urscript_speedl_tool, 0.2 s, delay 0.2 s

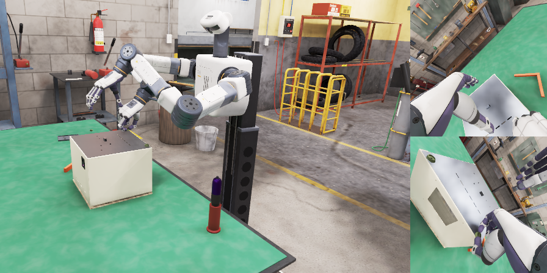R -317 458 1361, -21 97 11, -61 -4 -79, 4, tips 17 33 107, 18 59 108, 7 45 65, -11 42 57, -22 41 52. L -374 323 1261, 0 100 0, 90 0 45, 96, tips 15 12 123, 21 -106 124, 4 -106 125, -13 -107 122, -28 -104 102. Base. Camera 655, 2 32 95, 100 -5 0

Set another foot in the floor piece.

speedl(in_tool([-0.004, 0.006, -0.004, 0.00, 0.00, 0.00]), a=5) # right
rq_move(255) # right
set_thumb([0.000, 0.000, 0.000]) # right
set_index([0.000, 0.000, 0.000]) # right
set_middle([0.000, 0.000, 0.000]) # right
set_ring([0.000, 0.000, 0.000]) # right
set_little([0.000, 0.000, 0.000]) # right
speedl(in_tool([0.000, 0.000, 0.000, 0.00, 0.00, 0.00]), a=5) # left
rq_move(0) # left
set_thumb([0.000, 0.000, 0.000]) # left
set_index([0.000, 0.000, 0.000]) # left
set_middle([0.000, 0.000, 0.000]) # left
set_ring([0.000, 0.000, 0.000]) # left
set_little([0.000, 0.000, 0.000]) # left
set_base([0.000, 0.000, 0.00])
